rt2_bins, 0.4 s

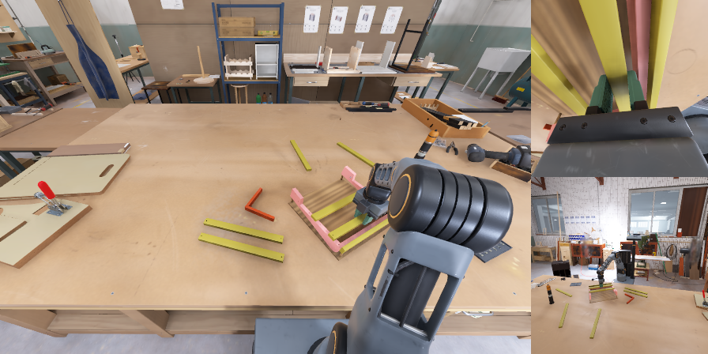R 464 -182 827, 0 0 -100, -86 -50 0, 26. Base. Camera 25 167 1383, 76 1 -65, 1 -100 0

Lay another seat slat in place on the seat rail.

0 128 128 129 128 128 128 144 128 128 128
